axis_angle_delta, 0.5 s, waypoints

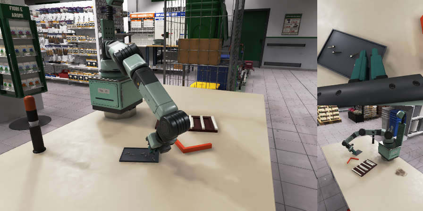R 386 -332 29, -53 42 -73, 62 79 1, 11. Camera 700 -980 450, -39 86 -32, 91 41 0

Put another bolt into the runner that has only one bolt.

position: 0.0 0.1 -0.7
